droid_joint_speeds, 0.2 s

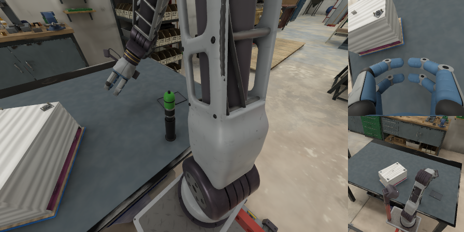R joints 14 14 116 52 62 -7, 803 62 144, 17 67 -72, 82 -50 -28, 7, tips 18 -11 131, 18 12 130, -18 11 131, -18 -11 131. Torso joints 220. Base. Camera 311 138 433, 53 -45 -72, -65 -76 0

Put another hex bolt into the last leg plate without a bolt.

[0.14, -0.08, 0.11, -0.57, -0.48, 0.71, 0.95, 0.000, 0.000, 0.000, 0.000, 0.000, 0.000, 0.000, 0.000, 0.000, 0.000, 0.000, 0.000, 0.000, 0.000, 0.000, 0.00]
